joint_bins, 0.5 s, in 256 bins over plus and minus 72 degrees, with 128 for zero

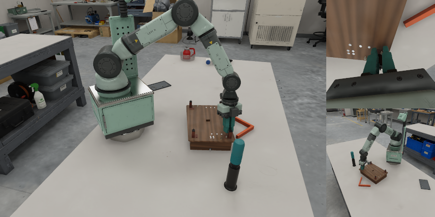R joints -65 54 -15 96 5 28 62, 338 377 91, 17 -5 -98, 19 98 -1, 14. Camera 920 -245 697, -76 39 -52, 46 89 -2

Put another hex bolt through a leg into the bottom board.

127 125 127 129 128 130 128 37
